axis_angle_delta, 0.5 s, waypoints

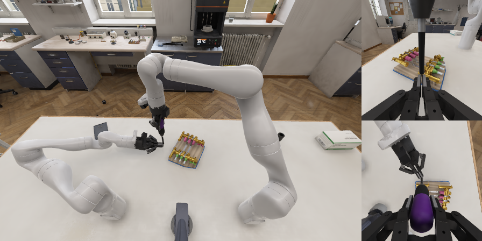R 393 122 285, -1 0 -100, 92 -39 -1, 35. L 389 146 93, 9 -96 -25, -100 -9 0, 2. Camera -81 2 826, 68 2 -73, 3 -100 0

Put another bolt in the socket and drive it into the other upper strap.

right position: 0.0 0.0 0.0; rotation: 0.29 -0.96 -0.01 0.2; gripper: 0.0
left position: -0.1 0.5 -0.1; rotation: -0.87 -0.17 -0.47 0.1; gripper: 1.7
